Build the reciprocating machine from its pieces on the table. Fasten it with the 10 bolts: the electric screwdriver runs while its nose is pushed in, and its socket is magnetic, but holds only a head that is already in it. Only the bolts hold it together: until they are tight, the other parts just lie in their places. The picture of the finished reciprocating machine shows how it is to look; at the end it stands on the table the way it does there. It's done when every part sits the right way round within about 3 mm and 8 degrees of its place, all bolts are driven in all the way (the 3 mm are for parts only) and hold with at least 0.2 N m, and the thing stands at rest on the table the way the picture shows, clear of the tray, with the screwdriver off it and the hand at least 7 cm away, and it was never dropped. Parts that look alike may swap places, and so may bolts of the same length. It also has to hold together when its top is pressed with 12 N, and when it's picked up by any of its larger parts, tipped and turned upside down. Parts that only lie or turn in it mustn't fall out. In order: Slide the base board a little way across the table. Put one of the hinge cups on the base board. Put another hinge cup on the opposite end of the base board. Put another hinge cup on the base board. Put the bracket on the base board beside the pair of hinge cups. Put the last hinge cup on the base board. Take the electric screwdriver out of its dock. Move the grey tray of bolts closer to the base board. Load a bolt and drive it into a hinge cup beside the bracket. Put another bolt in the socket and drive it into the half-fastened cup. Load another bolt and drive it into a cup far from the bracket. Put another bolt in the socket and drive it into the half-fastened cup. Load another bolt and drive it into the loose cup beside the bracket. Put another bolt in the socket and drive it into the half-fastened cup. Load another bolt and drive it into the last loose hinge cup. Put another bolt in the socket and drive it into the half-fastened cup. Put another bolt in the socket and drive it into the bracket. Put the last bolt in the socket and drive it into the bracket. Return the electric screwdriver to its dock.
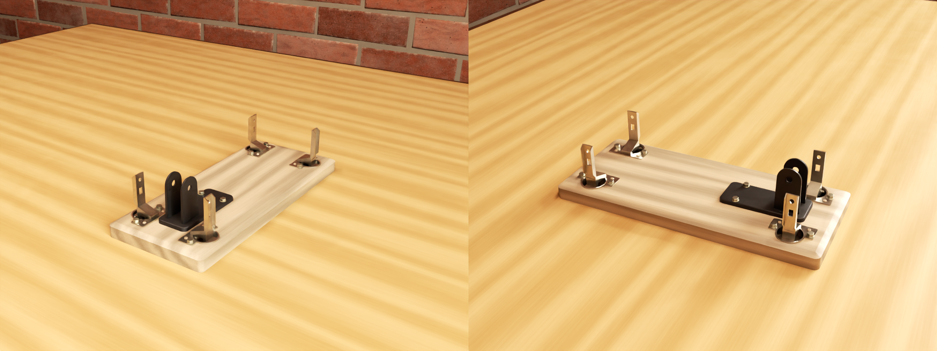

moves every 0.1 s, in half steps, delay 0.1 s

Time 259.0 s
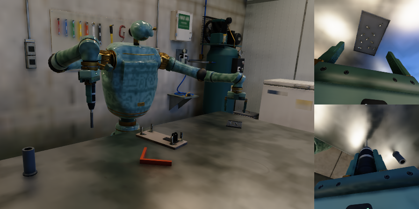C512 R434549488500600500494500400033e382513537 L634588630500600500595500468110e585533684

L505538505500506500500
L507550504500506500500
L507554504500506500500
L505554505499506498500
L503548505
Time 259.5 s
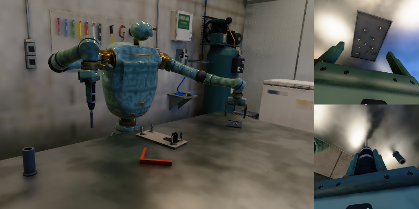C512 R434549488500600500494500400033e382513537 L635598631499600500593501464110e584537680

L501538502
L501530502
L500522500
L500514500
L501508502
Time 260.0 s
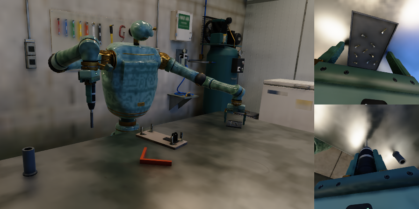C512 R434549488500600500494500400033e382513537 L636609631500600500593500463110e582540678

hold
hold
L498498501500500500460
L498498501500500500460
L501500502500500500460
